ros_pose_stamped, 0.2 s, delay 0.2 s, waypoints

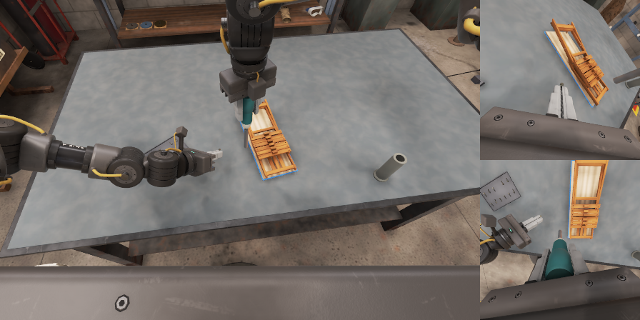R 509 -17 269, 1 0 -100, 50 -87 1, 35. L 518 72 66, 58 -58 -57, -47 -81 35, 2. Base. Head 0 58. Camera 119 1 670, 53 0 -85, 0 -100 0
right_pose: {position: {x: 0.5085, y: -0.0169, z: 0.2687}, orientation: {x: 0.966, y: 0.258, z: 0.003, w: 0.003}}
right_gripper: {position: 0.0346}
left_pose: {position: {x: 0.5183, y: 0.0721, z: 0.0659}, orientation: {x: 0.873, y: -0.154, z: 0.378, w: 0.267}}
left_gripper: {position: 0.0017}
base: {forward: 0.0000, left: 0.0000, turn_left: 0.000}
head: {pan: -0.002, tilt: 1.012}

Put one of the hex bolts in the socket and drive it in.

right_pose: {position: {x: 0.5098, y: -0.0046, z: 0.2601}, orientation: {x: 0.966, y: 0.258, z: 0.001, w: -0.001}}
right_gripper: {position: 0.0000}
left_pose: {position: {x: 0.5042, y: 0.0082, z: 0.0723}, orientation: {x: 0.728, y: -0.281, z: 0.573, w: 0.252}}
left_gripper: {position: 0.0000}
head: {pan: -0.008, tilt: 1.014}
